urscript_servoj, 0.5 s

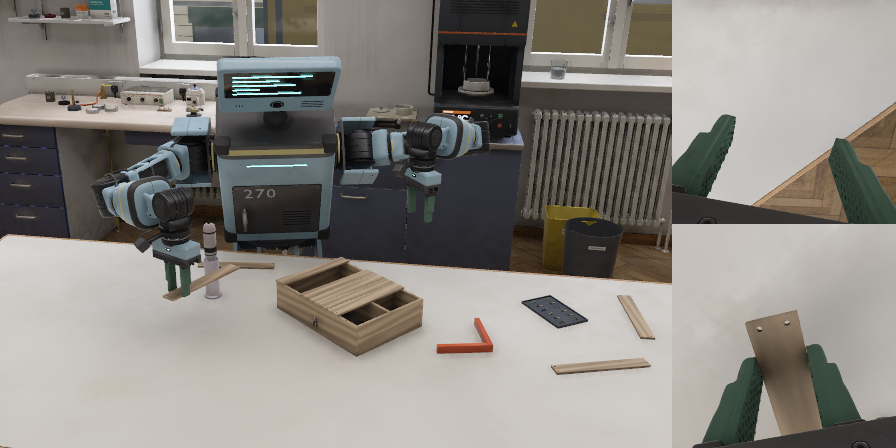R joints 115 35 -73 78 -99 101 82, 612 -244 900, 2 -1 -100, -65 -76 0, 34. L joints 154 75 -103 121 -73 101 -23, 401 367 992, 0 0 -100, -94 -35 1, 70. Torso joints 344. Base. Camera 2116 -38 1643, -93 10 -37, 10 99 1
servoj([2.0054, 0.6089, -1.2753, 1.3677, -1.7343, 1.7684, 1.4364]) # right
rq_move(177) # right
servoj([2.6905, 1.3136, -1.8061, 2.1151, -1.2817, 1.7668, -0.4052]) # left
rq_move(93) # left
set_torso([0.344])
set_base([0.000, 0.000, 0.0000])

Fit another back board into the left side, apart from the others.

servoj([2.0057, 0.6087, -1.2751, 1.3686, -1.7339, 1.7689, 1.4373]) # right
rq_move(188) # right
servoj([2.6906, 1.3144, -1.8061, 2.1153, -1.2819, 1.7670, -0.4053]) # left
set_base([-0.023, 0.050, -0.0265])
